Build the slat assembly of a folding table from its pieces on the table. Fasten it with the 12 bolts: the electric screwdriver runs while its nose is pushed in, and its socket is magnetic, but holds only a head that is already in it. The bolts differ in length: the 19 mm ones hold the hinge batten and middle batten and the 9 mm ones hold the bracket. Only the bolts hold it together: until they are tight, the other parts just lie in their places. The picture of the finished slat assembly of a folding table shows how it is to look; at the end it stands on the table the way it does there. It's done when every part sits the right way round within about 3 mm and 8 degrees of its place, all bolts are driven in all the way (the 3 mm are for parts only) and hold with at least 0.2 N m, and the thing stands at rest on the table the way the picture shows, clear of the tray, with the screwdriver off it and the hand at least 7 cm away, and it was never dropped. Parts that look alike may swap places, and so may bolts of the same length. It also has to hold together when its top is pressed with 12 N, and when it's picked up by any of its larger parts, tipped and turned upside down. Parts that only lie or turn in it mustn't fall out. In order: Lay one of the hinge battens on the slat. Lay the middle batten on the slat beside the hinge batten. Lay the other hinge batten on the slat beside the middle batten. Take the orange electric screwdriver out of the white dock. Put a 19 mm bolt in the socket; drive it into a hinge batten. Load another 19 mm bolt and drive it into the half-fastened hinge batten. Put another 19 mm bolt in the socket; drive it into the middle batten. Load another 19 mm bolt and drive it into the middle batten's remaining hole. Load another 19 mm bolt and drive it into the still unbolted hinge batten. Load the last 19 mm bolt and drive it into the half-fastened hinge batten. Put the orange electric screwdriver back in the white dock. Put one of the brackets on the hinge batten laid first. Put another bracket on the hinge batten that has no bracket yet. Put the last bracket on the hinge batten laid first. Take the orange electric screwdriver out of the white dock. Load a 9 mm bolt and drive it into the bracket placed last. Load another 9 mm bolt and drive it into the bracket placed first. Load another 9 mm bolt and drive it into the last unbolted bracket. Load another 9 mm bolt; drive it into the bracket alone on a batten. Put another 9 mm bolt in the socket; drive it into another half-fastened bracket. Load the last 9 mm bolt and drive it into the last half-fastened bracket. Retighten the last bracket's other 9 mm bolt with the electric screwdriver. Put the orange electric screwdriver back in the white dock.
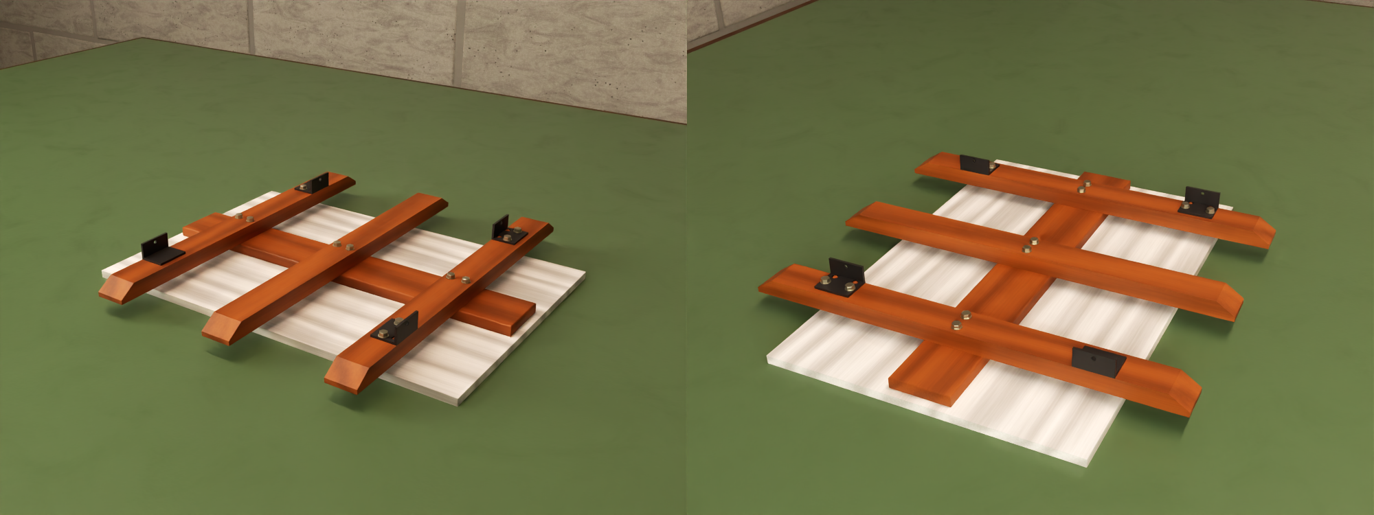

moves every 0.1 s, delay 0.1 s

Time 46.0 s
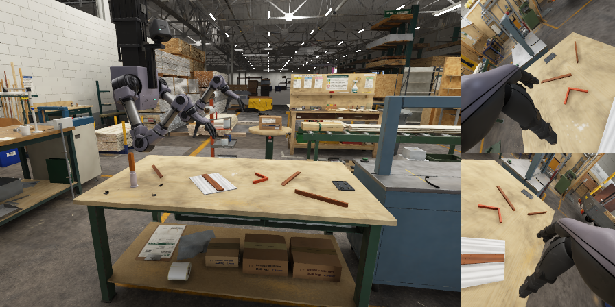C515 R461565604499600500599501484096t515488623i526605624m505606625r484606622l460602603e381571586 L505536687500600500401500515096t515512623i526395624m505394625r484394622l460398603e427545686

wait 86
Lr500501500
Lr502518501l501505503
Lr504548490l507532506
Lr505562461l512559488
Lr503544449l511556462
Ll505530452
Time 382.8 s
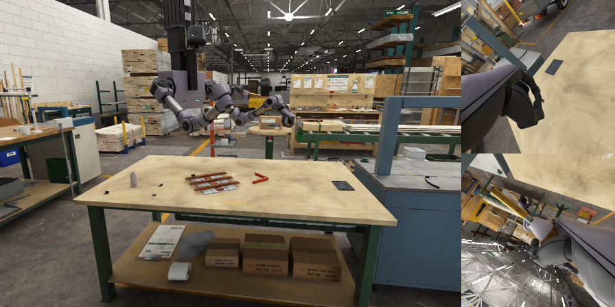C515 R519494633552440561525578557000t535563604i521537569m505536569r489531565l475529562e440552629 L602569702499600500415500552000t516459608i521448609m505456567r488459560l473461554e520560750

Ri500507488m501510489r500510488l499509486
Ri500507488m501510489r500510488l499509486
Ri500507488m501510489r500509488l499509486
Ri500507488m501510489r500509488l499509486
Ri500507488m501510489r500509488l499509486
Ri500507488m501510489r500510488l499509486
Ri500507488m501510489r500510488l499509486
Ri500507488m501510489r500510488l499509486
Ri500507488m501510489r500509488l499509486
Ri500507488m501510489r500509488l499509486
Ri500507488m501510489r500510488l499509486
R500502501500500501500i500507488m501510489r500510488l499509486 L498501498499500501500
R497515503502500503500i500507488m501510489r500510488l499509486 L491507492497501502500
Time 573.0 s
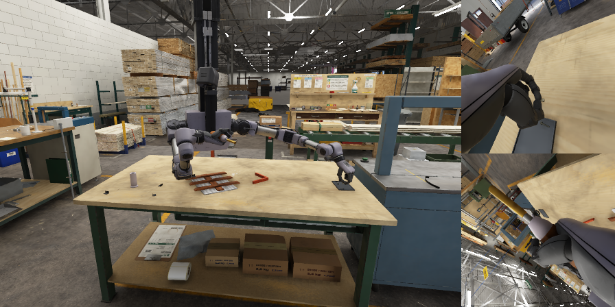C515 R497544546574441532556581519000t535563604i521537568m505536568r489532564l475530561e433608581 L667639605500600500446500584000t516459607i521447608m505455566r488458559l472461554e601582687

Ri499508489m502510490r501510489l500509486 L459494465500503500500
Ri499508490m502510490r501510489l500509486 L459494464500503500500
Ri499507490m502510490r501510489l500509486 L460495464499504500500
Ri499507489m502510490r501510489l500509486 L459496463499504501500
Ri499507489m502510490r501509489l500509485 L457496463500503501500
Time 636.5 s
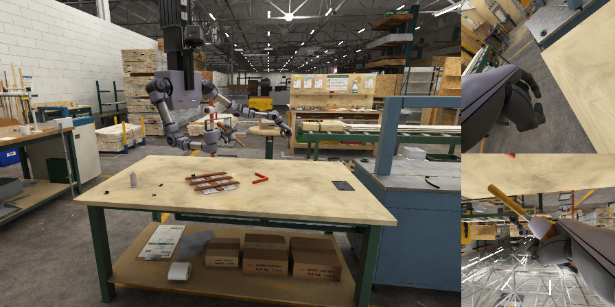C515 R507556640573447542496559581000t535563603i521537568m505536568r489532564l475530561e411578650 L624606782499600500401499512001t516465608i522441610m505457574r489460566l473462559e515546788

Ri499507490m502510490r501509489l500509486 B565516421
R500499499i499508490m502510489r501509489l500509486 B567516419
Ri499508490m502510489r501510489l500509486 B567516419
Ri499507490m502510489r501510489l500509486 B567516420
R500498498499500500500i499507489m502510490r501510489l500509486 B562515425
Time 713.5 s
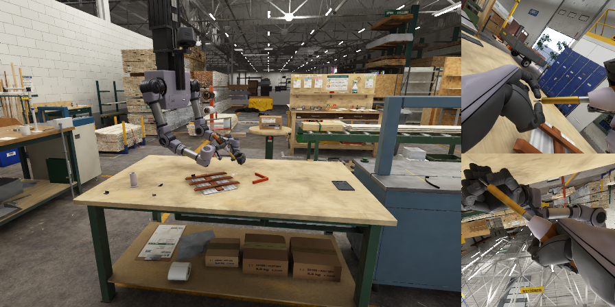C515 R496581672576445534484536592000t535563603i521537568m505536568r489532564l475530561e393582667 L507618663455520413414515548001t515465608i522442609m505456568r488459560l473461554e443582754

R488486501i499508490m502510490r501510489l500509486 L513501518505499498500m500500504r500501504l500501504
R480489502500501507500i499508490m502510490r501510489l500509486 L516498532512498496500m500500503
R473499503502502516500i499508490m502510490r501510489l500509486 L513494542519496494500
R471511503503502523500i499508490m502510490r501510489l500509486 L511489549524495492500r500500501
R473518503503503526500i499508490m502510490r501510489l500509486 L512489551525495491500m500500501
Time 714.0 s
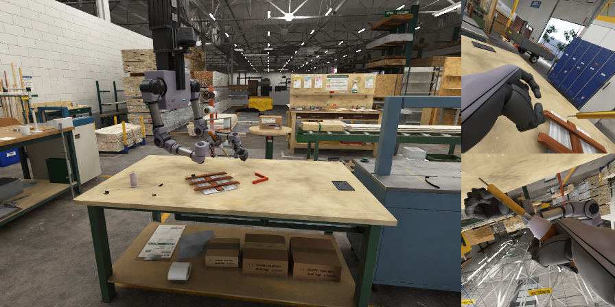C515 R487579672584456532481532593000t535563603i521537568m505536568r489532564l475530561e384583670 L513617677460540418413511548001t515465608i522442610m505456574r489460565l473463559e440583761

R476520502503503527500i499508490m502510490r501510489l500509486 L515488552525495491500
R477521501504503527500i499508490m502510490r501510489l500509486 L513491550525495491500
R476523501504503527500i499508490m502510490r501510489l500509486 L511492549526494491500
R476526502503502525500i499508490m502510490r501510489l500509486 L511493547526495492500
R484527502502502518500i499508490m502510490r501510489l500509486 L513492546525495492500
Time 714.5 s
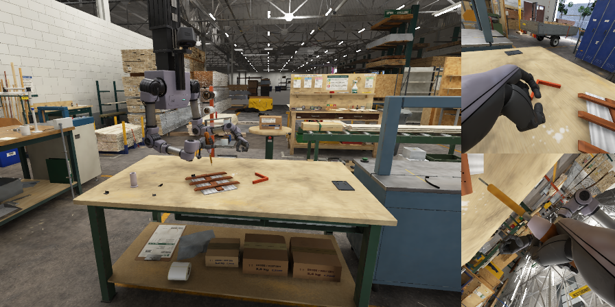C515 R474594673597501526474515596000t535563603i521537568m505536568r489532564l475530561e365584672 L520614707477580445409504542001t515465609i522442610m505456574r489460566l473463559e434583775

R493527501501501509500i499508490m502510490r501510489l500509486 L514492546526495491500
R500519501i499508490m502510490r501510489l500509486 L513493547526495491500
R500509500i499508490m502510490r501509489l500509486 L514494549526495491500
R501501500i499508490m502510490r501509489l500509486 L514497548525495492500
Ri499508490m502510490r501510489l500509486 L513501547525495492500
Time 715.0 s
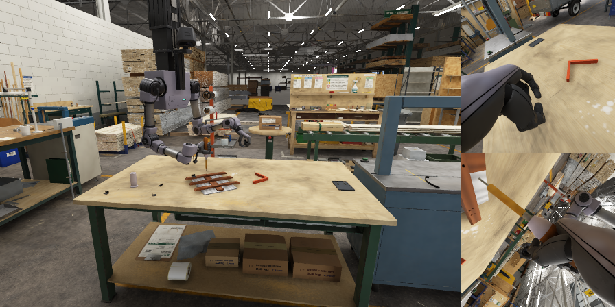C515 R472602673597508525474512596000t535563603i521537568m505536568r489532564l475530561e364584672 L526611730493598479406501535001t515465609i522442610m505456574r489460566l473463559e434583780

Ri499508490m502510490r501510489l500509486 L508512532519497494500
Ri499508490m502510490r501510489l500509486 L502524516
Ri499508490m502510490r501510489l500509486 L499522503
Ri499508490m502510490r501510489l500509486 L499512501501500500500
Ri499508490m502510490r501510489l500509486
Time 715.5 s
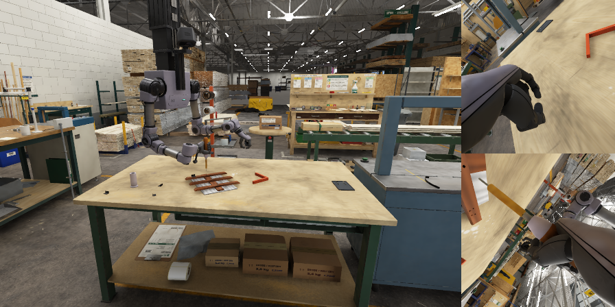C515 R472602673596508525474512596000t535563603i521537568m505536568r489532564l475530561e364584672 L529618742499600500405499532001t515465609i522442610m505456574r489460566l473463559e432583781

Ri499508490m502510490r501510489l500509486
Ri499508490m502510490r501510489l500509486
Ri499508490m502510490r501510489l500509486
Ri499508490m502510490r501510489l500509486
Ri499508490m502510490r501510489l500509486
Ri499508490m502510490r501510489l500509486
Ri499508490m502510490r501510489l500509486
Ri499508490m502510489r501510489l500509486
Ri499508490m502510489r501510489l500509486
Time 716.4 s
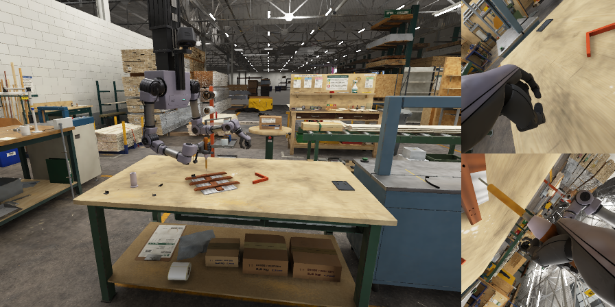C515 R472602673596508525474512596000t535563603i521537568m505536568r489532564l475530561e364584672 L529618742499600500405499532001t515465609i522442610m505456574r489460566l473463559e432583780

Ri499508490m502510490r501510489l500509486
Ri499508490m502510490r501510489l500509486
Ri499508490m502510490r501510489l500509486
Ri499508490m502510490r501510489l500509486
Ri499508490m502510490r501510489l500509486
Ri499508490m502510490r501510489l500509486
Ri499508490m502510490r501510489l500509486
R500500500i499508490m502510490r501510489l500509486
R500508499i499508490m502510490r501510489l500509486
R499516499i499508490m502510490r501510489l500509486
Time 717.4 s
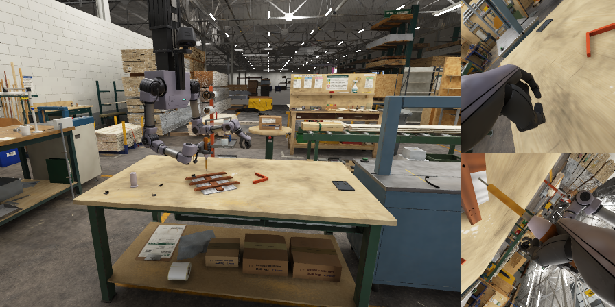C515 R472602673596508525474512596000t535563603i521537568m505536568r489532564l475530561e364584672 L529618742499600500405499532001t515465609i522442610m505456574r489460566l473463559e432583780

R499515499i499508490m502510490r501510489l500509486
Ri499508490m502510490r501510489l500509486
Ri499508490m502510490r501510489l500509486
R500499500499500502500i499508490m502510490r501510489l500509486
Ri499508490m502510490r501510489l500509486
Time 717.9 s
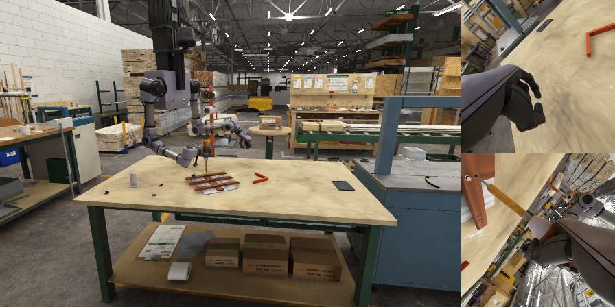C515 R472607673596508525474512596000t535563603i521537568m505536568r489532564l475530561e364584671 L529618742499600500405499532001t515465609i522442610m505456574r489460566l473463559e432583780

R500499500500500501500i499508490m502510490r501510489l500509486
Ri499508490m502510490r501510489l500509486
Ri499508490m502510490r501510489l500509486
Ri499508490m502510490r501510489l500509486
Ri499508490m502510490r501510489l500509486
Ri499508490m502510490r501510489l500509486
Ri499508490m502510490r501510489l500509486
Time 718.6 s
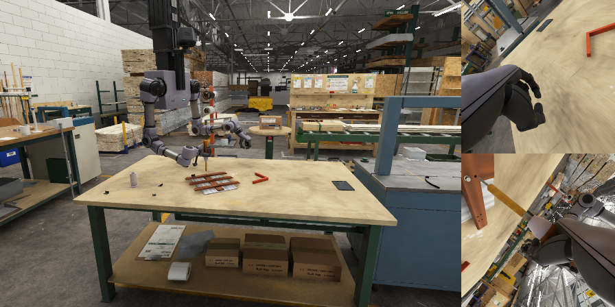C515 R472607673596509525474512596000t535563603i521537568m505536568r489532564l475530561e364584671 L529618742499600500405499532001t515465609i522442610m505456574r489460566l473463559e432583780

Ri499508490m502510490r501510489l500509486
R500500500i499508490m502510490r501510489l500509486
Ri499508490m502510490r501510489l500509486
Ri499508490m502510490r501510489l500509486
Ri499508490m502510490r501510489l500509486
Ri499508490m502510490r501510489l500509486
Ri499508490m502510490r501510489l500509486
Ri499508490m502510490r501510489l500509486
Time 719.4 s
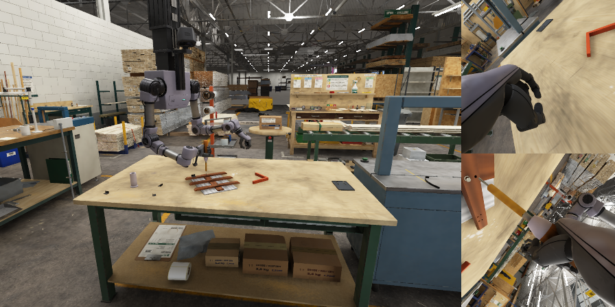C515 R472607673596509525474512596000t535563603i521537568m505536568r489532564l475530561e364584671 L529618742499600500405499532001t515465609i522442610m505456574r489460566l473463559e432583780

Ri499508490m502510490r501510489l500509486
R501502500i499508490m502510489r501510489l500509486
R501504500i499508490m502510489r501510489l500509486
R501504500i499508490m502510490r501510489l500509486
R500502500i499508490m502510490r501510489l500509486
R500501499i499508490m502510490r501510489l500509486
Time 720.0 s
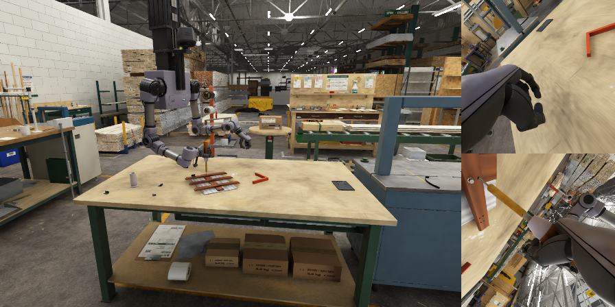C515 R472609673596508525474512596000t535563603i521537568m505536568r489532564l475530561e365584671 L529618742499600500405499532001t515465609i522442610m505456574r489460566l473463559e432583780

R500502499i499508490m502510490r501510489l500509486
R500503499i499508490m502510490r501510489l500509486
R500503500i499508490m502510490r501510489l500509486
R500503500i499508490m502510490r501510489l500509486
R500502500i499508490m502510490r501510489l500509486
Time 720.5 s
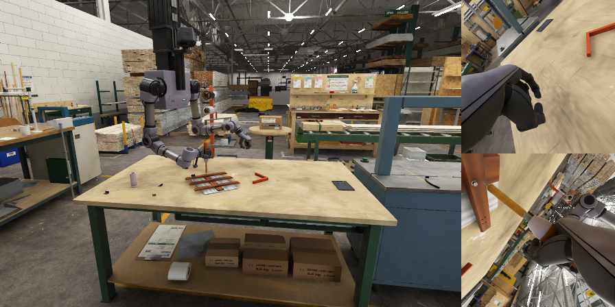C515 R472610673596508525474512596000t535563603i521537568m505536568r489532564l475530561e365584671 L529618742499600500405499532001t515465609i522442610m505456574r489460566l473463559e432583780

R501502500i499508490m502510490r501510489l500509486
Ri499508490m502510490r501510489l500509486
R501501501i499508490m502510490r501510489l500509486
R500501501i499508490m502510490r501510489l500509486
R500502500i499508490m502510490r501510489l500509486
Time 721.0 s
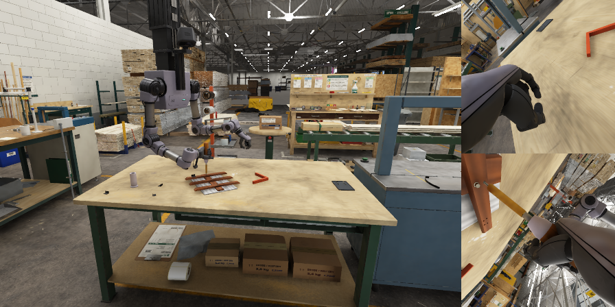C515 R472611673596509525474512596000t535563603i521537568m505536568r489532564l475530561e365584671 L529618742499600500405499532001t515465609i522442610m505456574r489460566l473463559e432583780

R501502500i499508490m502510490r501510489l500509486
Ri499508490m502510490r501510489l500509486
R501500500i499508490m502510490r501510489l500509486
Ri499508490m502510490r501510489l500509486
Ri499508490m502510490r501510489l500509486
Ri499508490m502510490r501510489l500509486
Ri499508490m502510490r501510489l500509486
Ri499508490m502510490r501510489l500509486
Ri499508490m502510490r501510489l500509486
Ri499508490m502510490r501510489l500509486
Ri499508490m502510490r501510489l500509486
Ri499508490m502510490r501510489l500509486
Ri499508490m502510490r501510489l500509486
Ri499508490m502510490r501510489l500509486
Ri499508490m502510490r501510489l500509486
Ri499508490m502510490r501510489l500509486
Ri499508490m502510490r501510489l500509486
Ri499508490m502510490r501510489l500509486
Ri499508490m502510490r501510489l500509486
Ri499508490m502510490r501510489l500509486
Ri499508490m502510490r501510489l500509486
Ri499508490m502510490r501510489l500509486
Ri499508490m502510490r501510489l500509486
Ri499508490m502510490r501510489l500509486
Ri499508490m502510490r501510489l500509486
Ri499508490m502510490r501510489l500509486
Ri499508490m502510490r501510489l500509486
Ri499508490m502510490r501510489l500509486
Ri499508490m502510490r501510489l500509486
Ri499508490m502510490r501510489l500509486
Ri499508490m502510490r501510489l500509486
Ri499508490m502510490r501510489l500509486
Ri499508490m502510490r501510489l500509486
Ri499508490m502510490r501510489l500509486
Ri499508490m502510490r501510489l500509486
Ri499508490m502510490r501510489l500509486
Ri499508490m502510490r501510489l500509486
Ri499508490m502510490r501510489l500509486
Ri499508490m502510490r501510489l500509486
Ri499508490m502510490r501510489l500509486
Ri499508490m502510490r501510489l500509486
Ri499508490m502510489r501510489l500509486
Ri499508490m502510489r501510489l500509486
Ri499508490m502510490r501510489l500509486
Ri499508490m502510490r501510489l500509486
Ri499508490m502510490r501510489l500509486
Ri499508490m502510490r501510489l500509486
Ri499508490m502510490r501510489l500509486
Ri499508490m502510490r501510489l500509486
Ri499508490m502510490r501510489l500509486
Ri499508490m502510490r501510489l500509486
Ri499508490m502510490r501510489l500509486
Ri499508490m502510490r501510489l500509486
Ri499508490m502510490r501510489l500509486
Ri499508490m502510490r501510489l500509486
Ri499508490m502510490r501510489l500509486
Ri499508490m502510490r501510489l500509486
Ri499508490m502510490r501510489l500509486
Ri499508490m502510490r501510489l500509486
Ri499508490m502510490r501510489l500509486
Ri499508490m502510490r501510489l500509486
Ri499508490m502510490r501510489l500509486
Ri499508490m502510490r501510489l500509486
Ri499508490m502510490r501510489l500509486
Ri499508490m502510490r501510489l500509486
Ri499508490m502510490r501510489l500509486
Ri499508490m502510490r501510489l500509486
Ri499508490m502510490r501510489l500509486
Ri499508490m502510490r501510489l500509486
Ri499508490m502510490r501510489l500509486
Ri499508490m502510490r501510489l500509486
Ri499508490m502510490r501510489l500509486
Ri499508490m502510490r501510489l500509486
Ri499508490m502510490r501510489l500509486
Ri499508490m502510490r501510489l500509486
Ri499508490m502510490r501510489l500509486
Ri499508490m502510490r501510489l500509486
Ri499508490m502510490r501510489l500509486
R500501499i499508490m502510490r501510489l500509486
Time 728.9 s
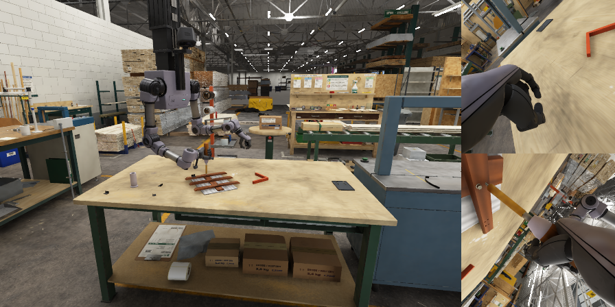C515 R473612673596509525474512596000t535563603i521537568m505536568r489532564l475530561e365584671 L529618742499600500405499532001t515465609i522442610m505456574r489460566l473463559e432583780

R500503499i499508490m502510490r501510489l500509486
R500504500i499508490m502510490r501510489l500509486
Ri499508490m502510490r501510489l500509486
R500503500i499508490m502510490r501510489l500509486
Ri499508490m502510490r501510489l500509486
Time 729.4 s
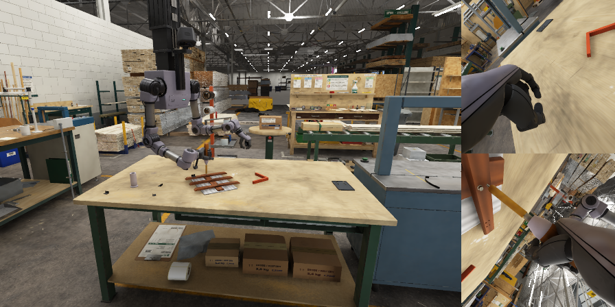C515 R473612673596510525474511596000t535563603i521537568m505536568r489532564l475530561e366584671 L529618742500600500405499532001t515465609i522442610m505456574r489460566l473463559e432583780

R500503500i499508490m502510490r501510489l500509486
Ri499508490m502510490r501510489l500509486
R500503500i499508490m502510490r501510489l500509486
Ri499508490m502510490r501510489l500509486
R499503500i499508490m502510490r501510489l500509486
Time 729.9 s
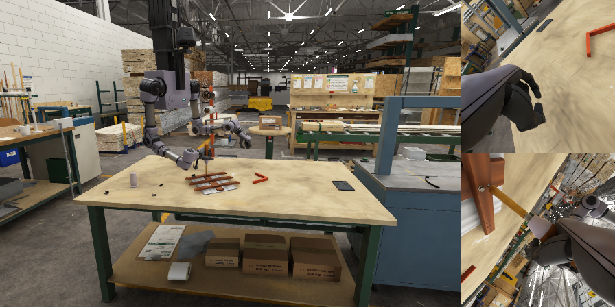C515 R473613673596510525474511596000t535563603i521537568m505536568r489532564l475530561e366584671 L529618742499600500405499532001t515465609i522442610m505456574r489460566l473463559e432583780

Ri499508490m502510490r501510489l500509486
R499503500i499508490m502510490r501510489l500509486
Ri499508490m502510490r501510489l500509486
R500503500i499508490m502510490r501510489l500509486
Ri499508490m502510490r501510489l500509486
